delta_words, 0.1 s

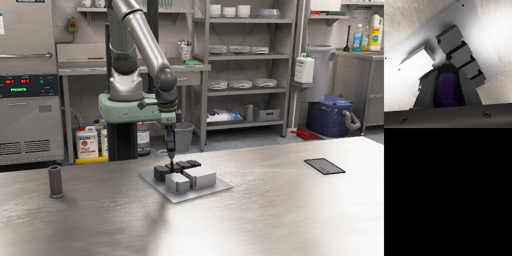R -68 442 1295, 7 99 11, -9 -10 99, 31. Base. Camera 595, 0 29 96, 100 -2 0

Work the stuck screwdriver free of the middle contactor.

R left 1 up 2 near 2 tipaway 0 close 31
